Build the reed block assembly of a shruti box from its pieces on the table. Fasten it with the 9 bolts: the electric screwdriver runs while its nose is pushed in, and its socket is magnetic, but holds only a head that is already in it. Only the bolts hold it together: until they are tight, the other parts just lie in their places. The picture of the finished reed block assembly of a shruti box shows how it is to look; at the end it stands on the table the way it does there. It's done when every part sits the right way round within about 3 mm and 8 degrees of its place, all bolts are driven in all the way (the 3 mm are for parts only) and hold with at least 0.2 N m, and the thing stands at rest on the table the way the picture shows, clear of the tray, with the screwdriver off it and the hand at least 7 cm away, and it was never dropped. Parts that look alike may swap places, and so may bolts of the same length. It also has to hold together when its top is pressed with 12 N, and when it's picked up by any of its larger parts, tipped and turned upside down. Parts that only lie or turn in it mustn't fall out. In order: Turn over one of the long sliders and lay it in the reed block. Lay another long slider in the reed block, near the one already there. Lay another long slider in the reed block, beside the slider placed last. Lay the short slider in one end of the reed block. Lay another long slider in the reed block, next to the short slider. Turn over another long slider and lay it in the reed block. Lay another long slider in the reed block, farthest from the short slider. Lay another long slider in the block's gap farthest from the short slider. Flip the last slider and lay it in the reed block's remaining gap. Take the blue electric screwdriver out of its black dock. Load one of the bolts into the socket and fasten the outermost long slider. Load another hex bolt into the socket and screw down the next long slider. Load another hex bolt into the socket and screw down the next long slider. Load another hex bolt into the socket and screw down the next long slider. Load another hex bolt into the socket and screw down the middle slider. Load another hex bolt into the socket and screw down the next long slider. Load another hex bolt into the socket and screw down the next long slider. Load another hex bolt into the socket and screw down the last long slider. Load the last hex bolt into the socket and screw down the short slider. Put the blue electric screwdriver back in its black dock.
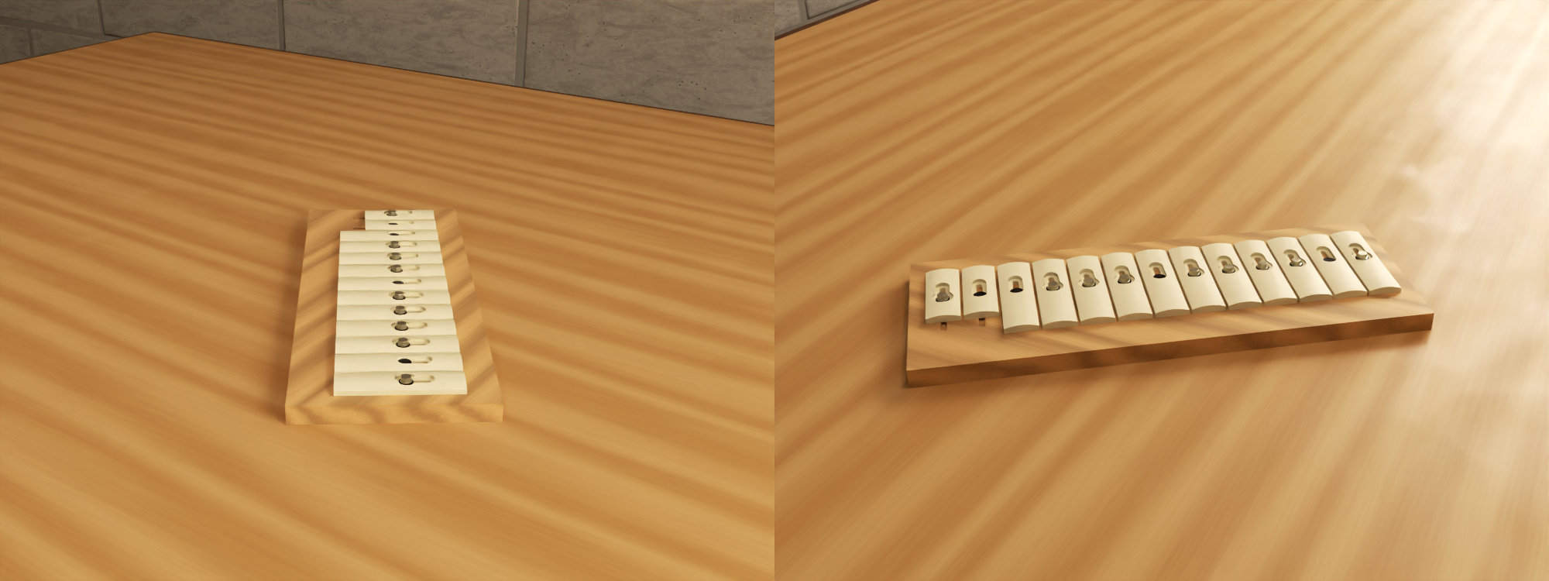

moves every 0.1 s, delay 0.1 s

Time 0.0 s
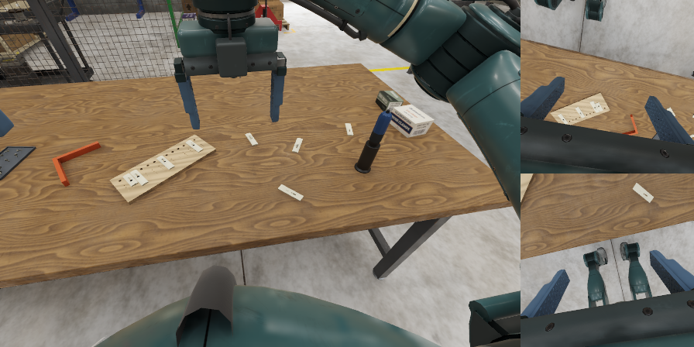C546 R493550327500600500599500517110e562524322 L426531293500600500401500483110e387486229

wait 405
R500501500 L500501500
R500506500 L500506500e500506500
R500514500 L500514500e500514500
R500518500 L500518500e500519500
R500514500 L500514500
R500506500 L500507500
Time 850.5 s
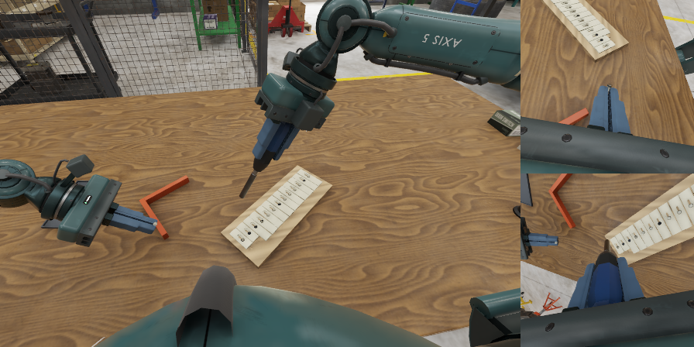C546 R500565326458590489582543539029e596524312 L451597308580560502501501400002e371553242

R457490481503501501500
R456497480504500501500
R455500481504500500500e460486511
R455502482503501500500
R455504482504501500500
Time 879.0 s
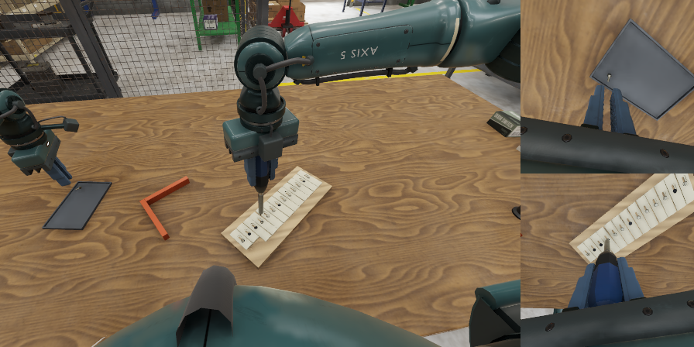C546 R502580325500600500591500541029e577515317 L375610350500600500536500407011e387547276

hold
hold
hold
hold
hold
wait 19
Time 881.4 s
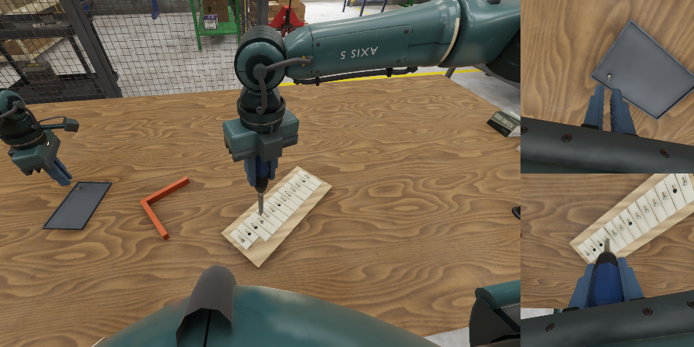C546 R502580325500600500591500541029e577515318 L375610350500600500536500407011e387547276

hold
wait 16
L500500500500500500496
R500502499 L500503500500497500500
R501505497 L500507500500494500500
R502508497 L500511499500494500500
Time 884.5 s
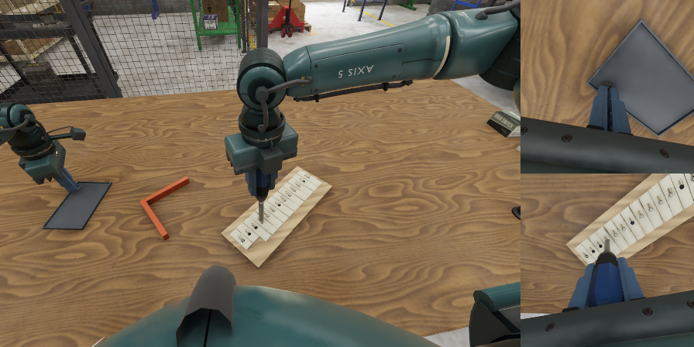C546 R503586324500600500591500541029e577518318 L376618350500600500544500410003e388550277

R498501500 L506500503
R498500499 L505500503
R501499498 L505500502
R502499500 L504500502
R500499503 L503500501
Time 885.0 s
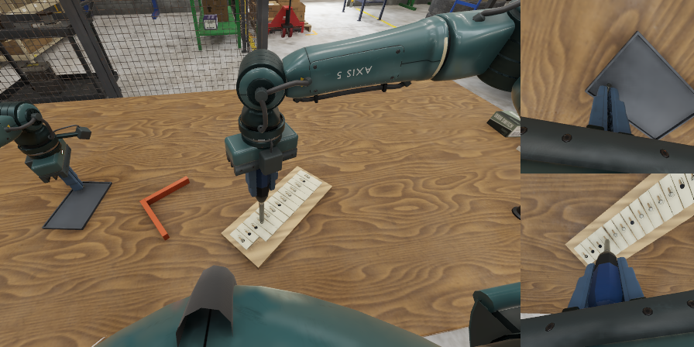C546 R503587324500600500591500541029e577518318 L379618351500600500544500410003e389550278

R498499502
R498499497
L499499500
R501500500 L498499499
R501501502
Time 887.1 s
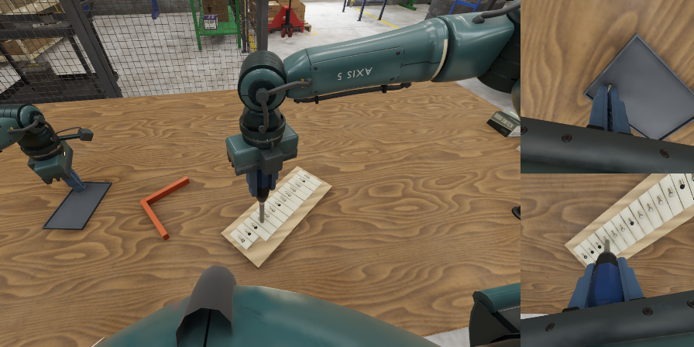C546 R503587324500600500591500541029e577519318 L379619351500600500544500410002e389551278

hold
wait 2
L500498500
L500494500
L499489500
L499485500
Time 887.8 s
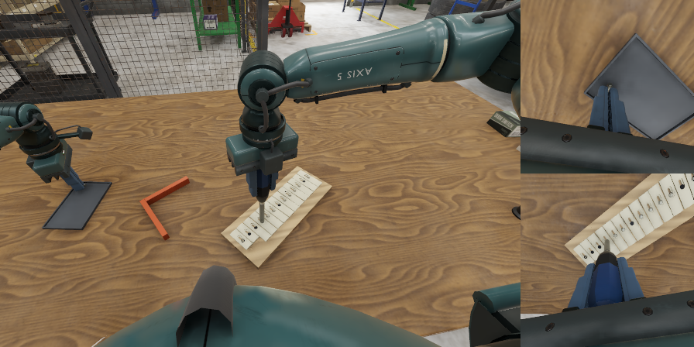C546 R503587324500600500591500541029e577519318 L379616351500600500544500410002e388550277

L500487500
L501492500
L500497500
L500499500
hold
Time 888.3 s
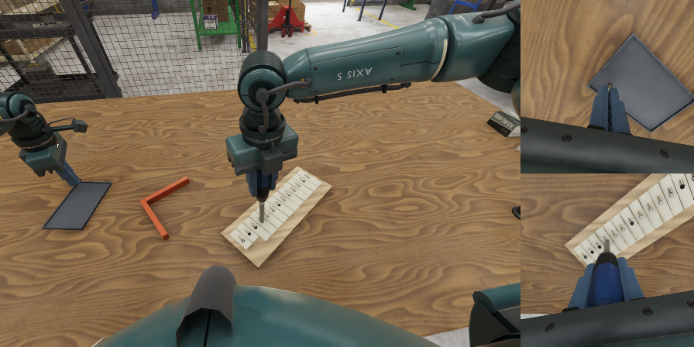C546 R503587324500600500591500541029e577519318 L379613351500600500544500410002e388548277

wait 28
L500499500
R500500501 L505493497500500499500
R501500501 L511486493500501497500
R501500501 L524484486501504492500
R501500501 L536486479501507486500
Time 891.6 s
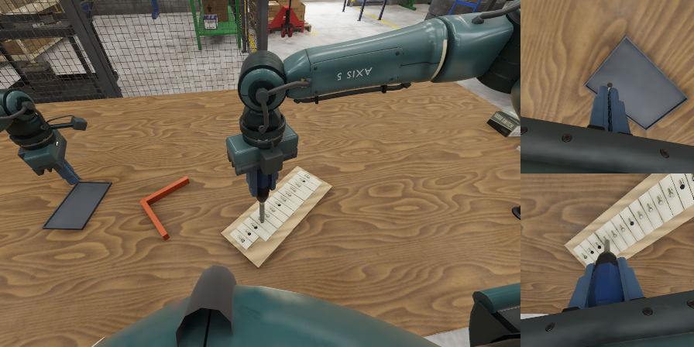C546 R503587324500600499591500541029e577519318 L382609349503600501543499410002e384547273

R500500501 L542490474501508483500e482499475
R500500500 L543493473501508482500
R499500499 L545496473502509482500
L546498473503509482500
R498500499 L546498472503508482500
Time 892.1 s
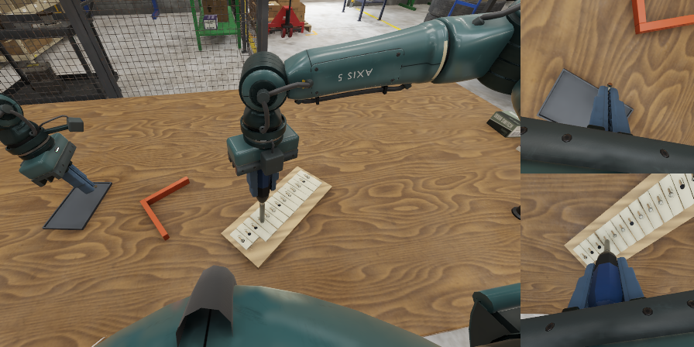C546 R503588324500600500591500541029e577519319 L405605336532595502527492404002e376548260

R498501498 L546497473503508482500
R498501499 L545496473504508482500
R500500500 L544495473505507483500
R501500501 L545493472505507483500
R501501501 L545493472505507482500
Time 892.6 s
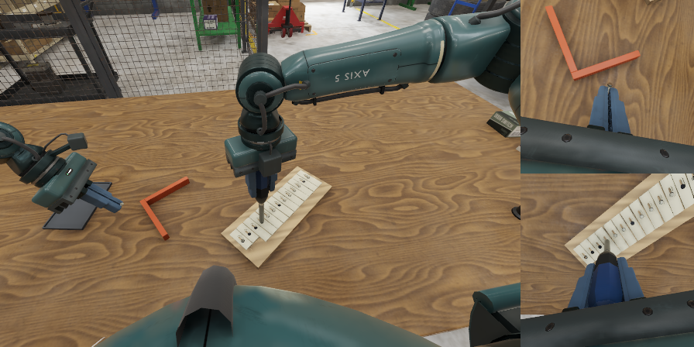C546 R503588324501600500591499541029e576519319 L431602320562578502510494401002e372552248

R501501502 L544492473506506482500
L543492473507506483500
L532492480505504487500
R500502501 L519494488503502492500
R499502500 L508497496501501496500
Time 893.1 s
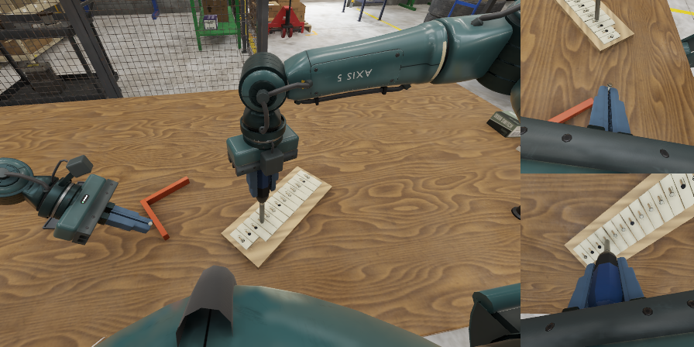C546 R503588324500600499591500541029e577519319 L449599309579561503502502400002e371554241

L503499499
R499502500
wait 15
R500502500
R500503500
hold
R500504500
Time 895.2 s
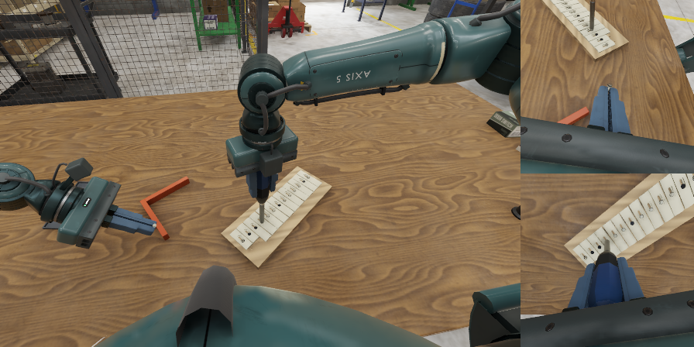C546 R503588324501600500591500541029e576519319 L450598308580559502501503400002e371554242

R499504500
hold
hold
hold
hold
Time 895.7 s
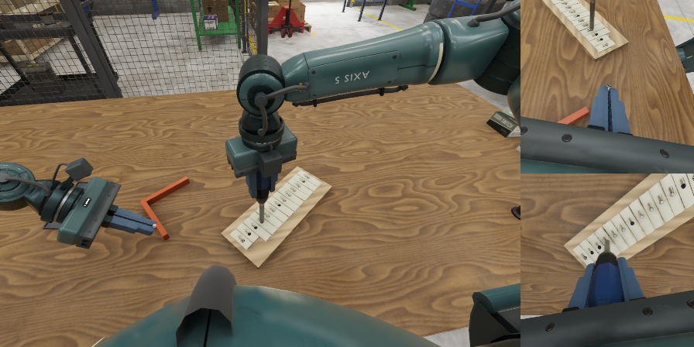C546 R503588324501600500591499541029e576520319 L450598308580559502501503400002e371554242

hold
R500504500
hold
hold
hold
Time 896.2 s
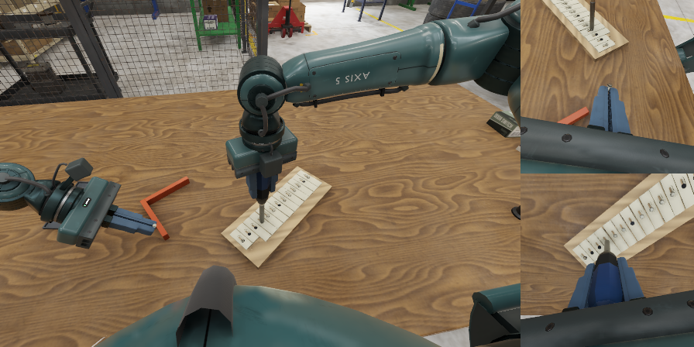C546 R503589324501600500591499541029e576520319 L450598308580559502501503400002e371554242

hold
hold
hold
hold
hold
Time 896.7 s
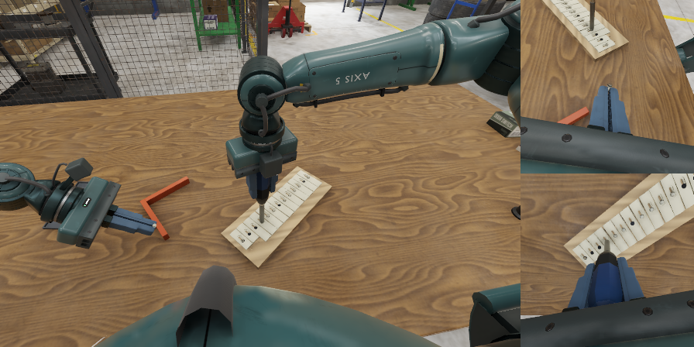C546 R503589324501600500591499541029e576520319 L450598308580559502501503400002e371554242

R500503500
hold
hold
hold
R500503500
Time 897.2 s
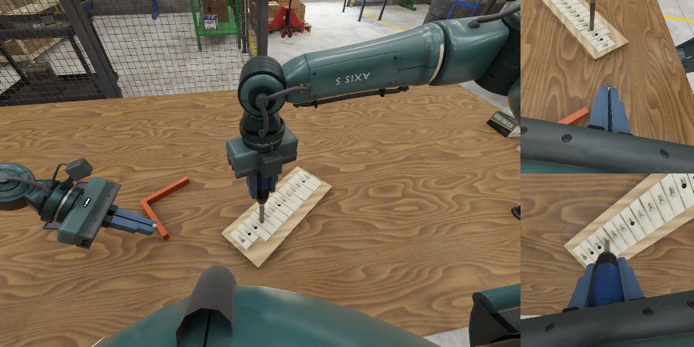C546 R503589324501600500591500541029e576520319 L450598308580559502501503400002e371554241

hold
hold
hold
hold
hold
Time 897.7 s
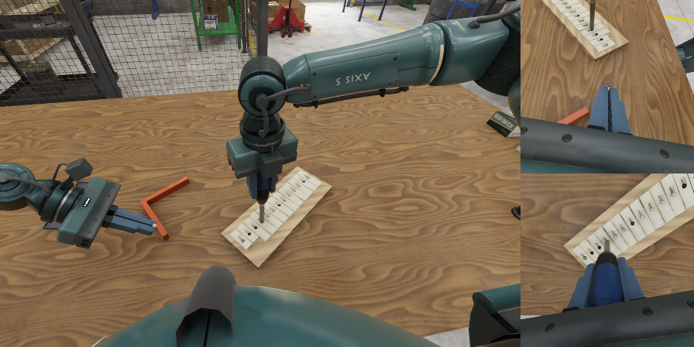C546 R503589324501600500591500541029e576520319 L450598308580559502501503400002e371554242

hold
hold
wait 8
R500504500
hold
R500504500
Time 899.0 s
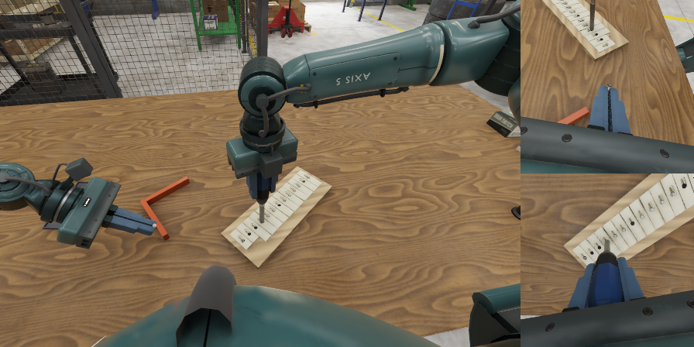C546 R503589324500600500591500541029e576520319 L450598308580559502501503400002e371554242

R500504500
hold
R500504500
hold
hold
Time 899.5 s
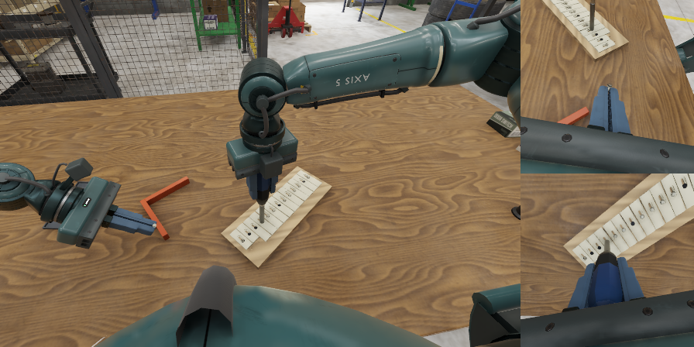C546 R503589324500600500591500541029e576520319 L450598308580559502501503400002e371554242

R500504500
hold
R500504500
hold
R500504500
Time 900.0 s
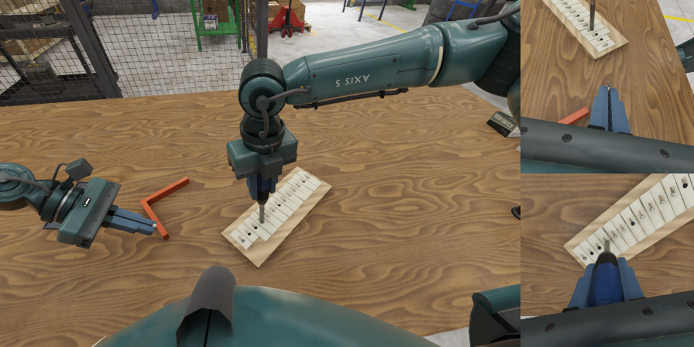C546 R503590324500600500591500541029e576520319 L450598308580559502501503400002e371554242

hold
hold
hold
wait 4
R500501500
R501498500500500501500
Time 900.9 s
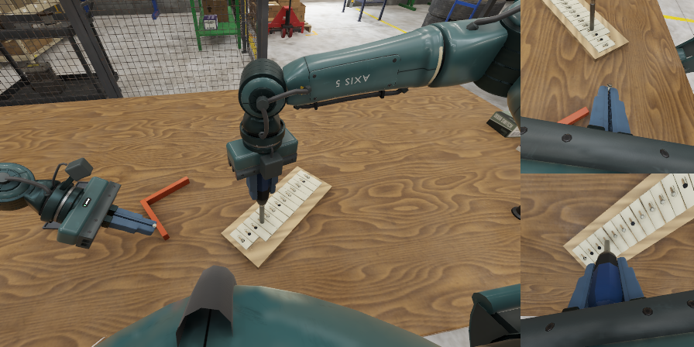C546 R503589324500600500591500541029e577520319 L450598308580559502501503400002e371554241

R504499502499500504500e512500496
R508500504497500509500 Le499497501
R512501506494500513500
R515502507493500516500
R516504507493500517500
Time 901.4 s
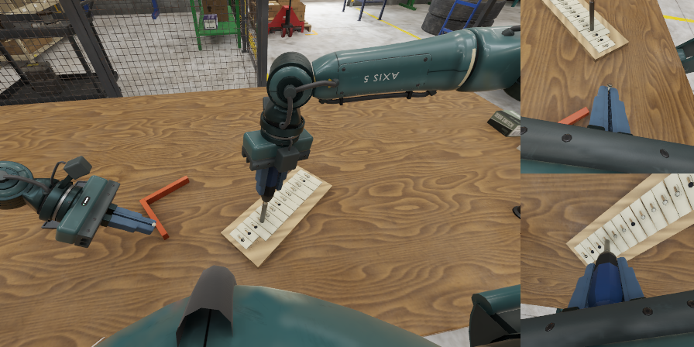C546 R508588326483598492589519540029e590524315 L450597308580559502501503400002e371553242

R516505507493500517500
R514504507494500514500
R511502505495500511500
R508498504497500508500
R507495503498500505500
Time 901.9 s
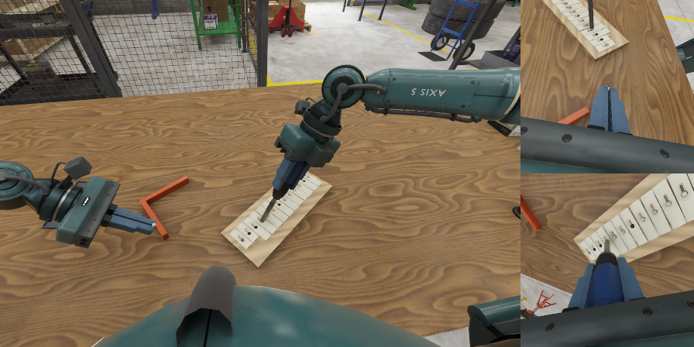C546 R515590329458589482581546537029e605533307 L450597308580559502501503400002e371553242

R505495502
R503496502
hold
hold
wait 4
R500499499499500501500
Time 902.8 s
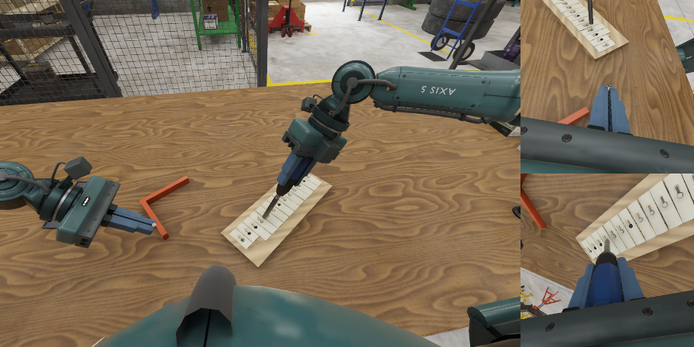C546 R516588330458589481581546537029e606533306 L450597308580559502501503400002e371553242

hold
hold
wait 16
R498494499501500500500
R491484497502501500500
R483471495503501500500e491483505
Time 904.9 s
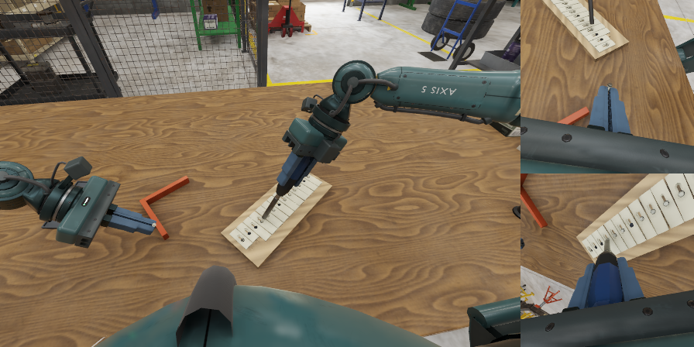C546 R514585329457588482581547537029e606532306 L450598308580559502501503400002e371553242

R477462493503500500500
R471458491504501500500
R467461488504501500500
R462468486504501500500
R457477484504501500500e466477513
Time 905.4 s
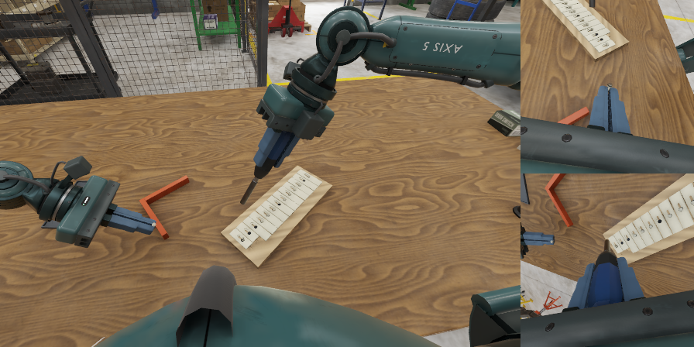C546 R498566324458590489581543539029e595521312 L450597308580559502501503400002e371553242

R453487482504501500500
R451495481504501500500
R450501481505501500500
R451503481505501501500e453485507
R459504483504501501500
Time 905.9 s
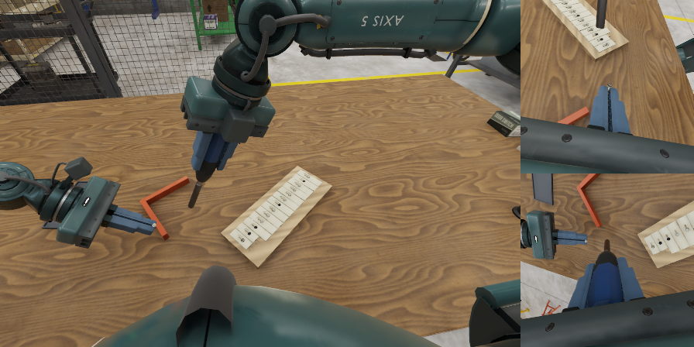C546 R475564315458591496583540540029e571512318 L450598308580559502501503400002e371553242

R473503490
R486501496501500500500
R495500498 L501500500
R498499499
hold
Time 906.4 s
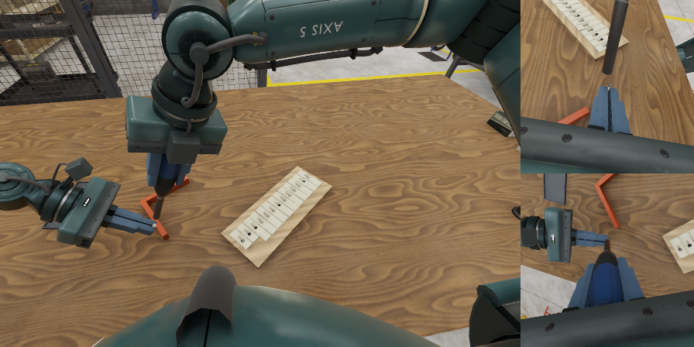C546 R464565310458591499583539541029e562511318 L450598308580559502501503400002e371553242

hold
hold
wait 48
L500498502
L500495503
L501493504
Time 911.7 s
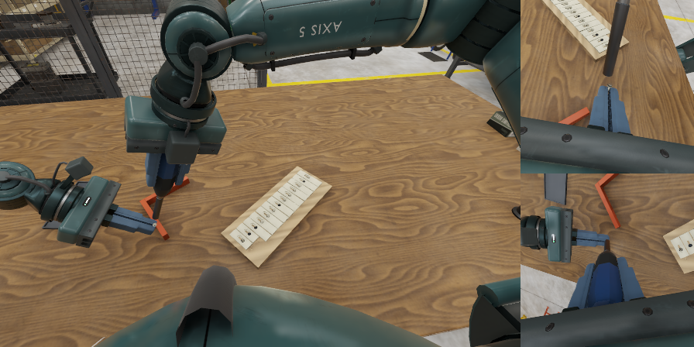C546 R464565310458591499583539541029e562511318 L450597309580559502501503400002e371553242

L502493503
L502494502
L501495500
L501497499
L502497498
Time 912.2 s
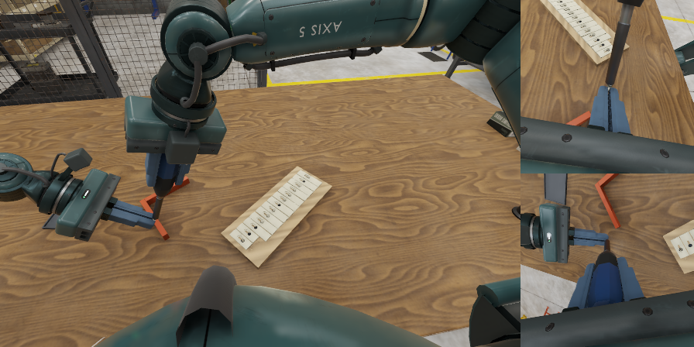C546 R464565310458591499583539541029e562511318 L451594310580559502501503400002e371553243

L500497500
L498497502
L500499503
L503500502
L503500500
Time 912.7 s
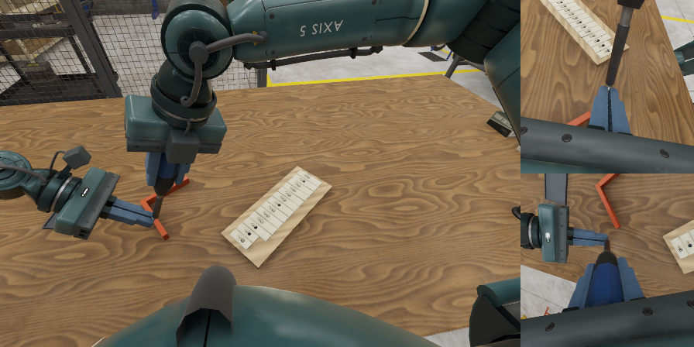C546 R465565310458591499583539541029e563510318 L451594310580560502501503400002e371553244

R500500500 L501499497
L499498499
L498498502
L501499502
L503500500
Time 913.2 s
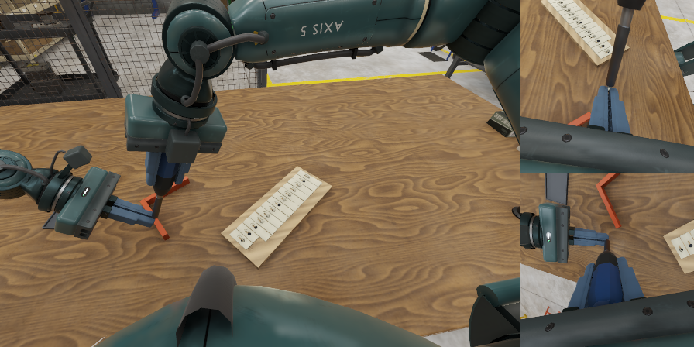C546 R465565311458591499583539541029e563511318 L451594310580560502501503400002e371553244

L502499499
L501496499
L501495499
L502494499
L502494500
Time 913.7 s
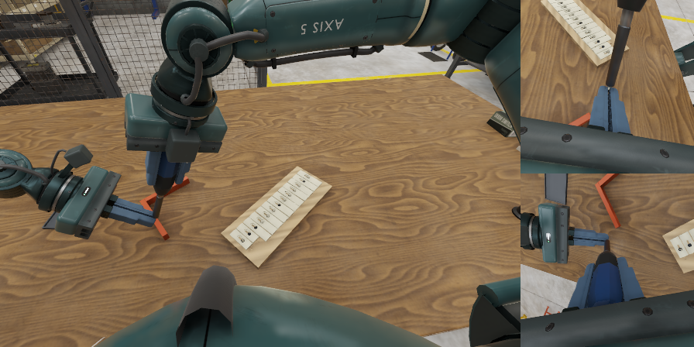C546 R465565310458591498582539541029e563510318 L452593310580560502501502400002e371552243

L502495500
L502496500
hold
L501499500
L500501500
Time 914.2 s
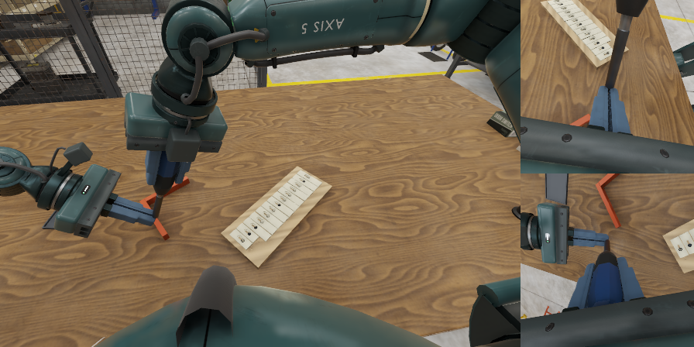C546 R465565310458591499582539541029e563510318 L452593310580560502501502400002e371552244

L500502499
L500501499
hold
hold
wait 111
L500500500500501500514
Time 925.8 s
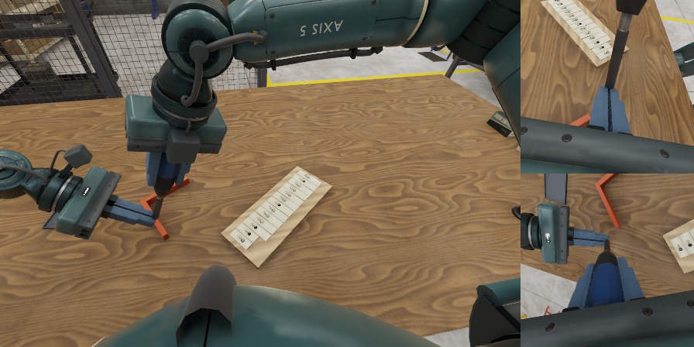C546 R465565310458591498582539541029e563511318 L452593310580560502501503400002e371552243

L500500500500501500507
hold
hold
L499500500
R501497500 L494499500
R503496500 L487496500
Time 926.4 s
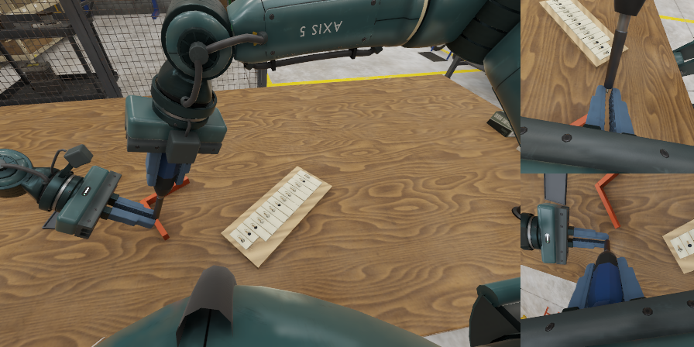C546 R465565311458591499583539541029e563511318 L452593310580560502500503400008e371552243

R516504501500500494500 L479486501
R530515502500500486500 L473475502500500501500
R539521503500500482500 L466472503500500509500
R541521503501500482500e505494497 L460475502500500519500
R540522502501500482500 L457476503500500526500
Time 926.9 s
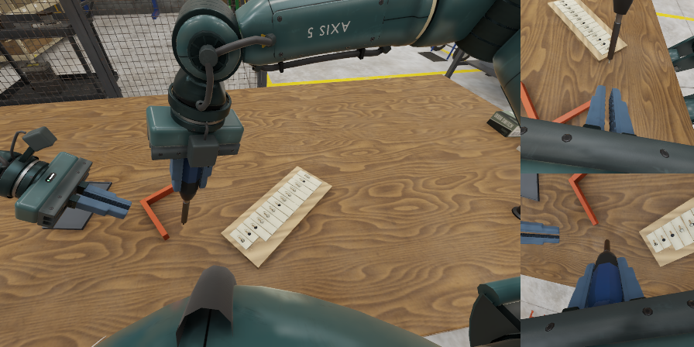C546 R478571312477597499589522541029e566509317 L438583311575566502500503400008e369546239

R538523502500500482500 L457476504499500530500
R528518502500500487500 L457475504499500532500
R516509502500500492500 L457473503499500532500
R506502502 L456472503499500532500
L456473504499500531500
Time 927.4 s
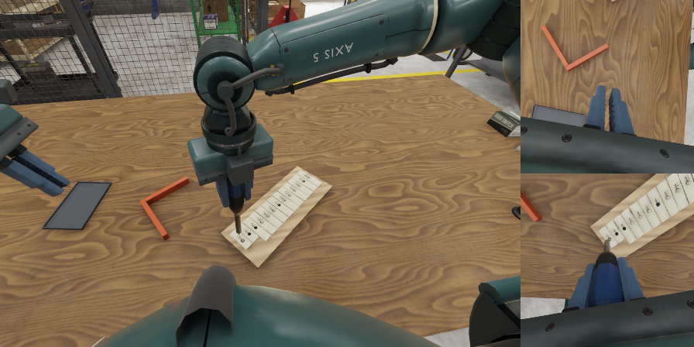C546 R492580313500600500591500541029e566509317 L415569312530595501499501400008e370538246

L467480504500500524500e504486513
L481488502500500515500
L492495500
hold
hold
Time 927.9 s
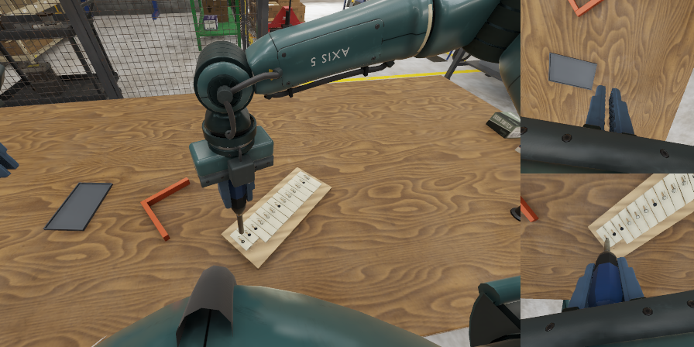C546 R492581313500600500591500541029e565510318 L402563313501600500499500400008e371536250

hold
hold
hold
hold
hold
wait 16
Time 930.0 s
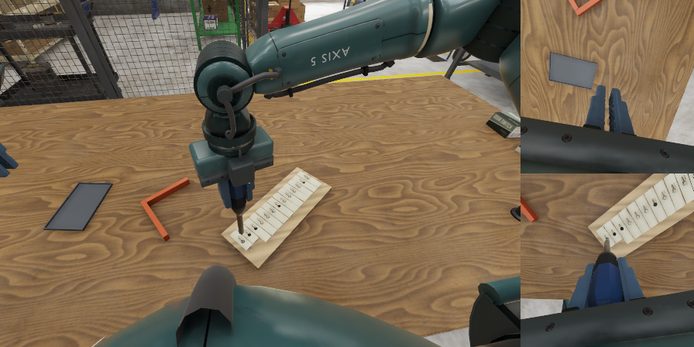C546 R492581313500600500591500541029e565510318 L403563313501600500499500400008e371536250

hold
hold
hold
hold
hold
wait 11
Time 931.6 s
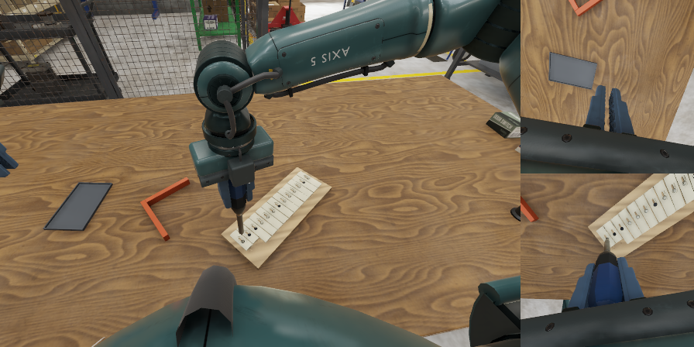C546 R492581313500600500591500541029e565510318 L403563313501600500499500400008e371536250

hold
hold
hold
hold
hold
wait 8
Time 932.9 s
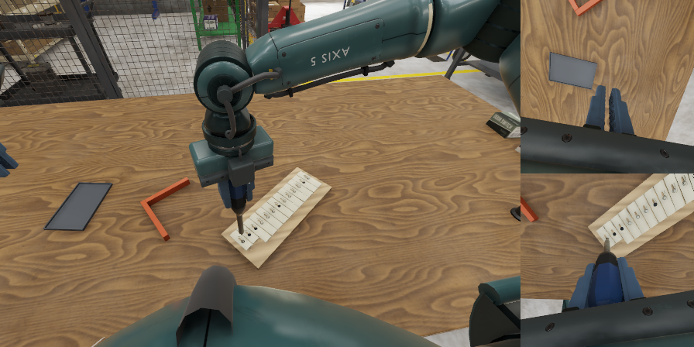C546 R492581313500600500591500541029e565510318 L403563313501600500499500400008e371536250

hold
hold
hold
hold
hold
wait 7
